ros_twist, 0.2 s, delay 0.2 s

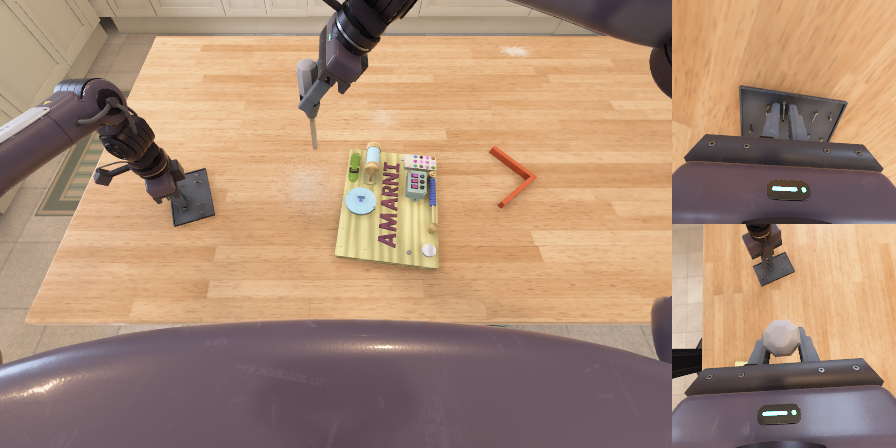R 566 51 272, 0 58 -81, 100 0 0, 34. L 514 378 15, -1 0 -100, 92 40 -1, 12. Base. Head 0 62. Camera 121 2 636, 47 0 -89, 0 -100 0

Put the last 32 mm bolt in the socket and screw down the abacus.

right_twist: {linear: {x: 0.000, y: 0.000, z: 0.000}, angular: {x: 0.00, y: 0.00, z: 0.00}}
right_gripper: {position: 0.000}
left_twist: {linear: {x: -0.005, y: 0.006, z: 0.000}, angular: {x: 0.00, y: 0.00, z: 0.00}}
left_gripper: {position: 0.007}
cmd_vel: {linear: {x: 0.000, y: 0.000}, angular: {z: 0.00}}
head: {pan: 0.00, tilt: 0.00}
